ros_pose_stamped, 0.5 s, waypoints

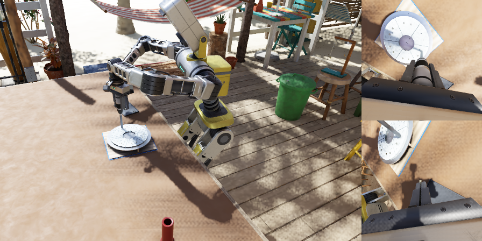R 393 -140 52, -6 63 -77, 79 -44 -43, 2. L 439 42 175, 0 0 -100, 62 -79 0, 33. Base. Camera 498 1232 873, -25 -79 -55, -96 28 4
right_pose: {position: {x: 0.3933, y: -0.1400, z: 0.0517}, orientation: {x: -0.841, y: -0.422, z: -0.123, w: 0.315}}
right_gripper: {position: 0.0016}
left_pose: {position: {x: 0.4392, y: 0.0424, z: 0.1752}, orientation: {x: -0.945, y: -0.327, z: 0.001, w: 0.002}}
left_gripper: {position: 0.0332}
base: {forward: 0.0000, left: 0.0000, turn_left: 0.000}

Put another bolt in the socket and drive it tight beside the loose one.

right_pose: {position: {x: 0.3863, y: -0.0824, z: 0.0724}, orientation: {x: -0.595, y: -0.553, z: -0.341, w: 0.473}}
right_gripper: {position: 0.0002}
left_pose: {position: {x: 0.4392, y: 0.0426, z: 0.1715}, orientation: {x: -0.944, y: -0.330, z: 0.001, w: 0.001}}
left_gripper: {position: 0.0232}
base: {forward: -0.0004, left: 0.0001, turn_left: 0.000}
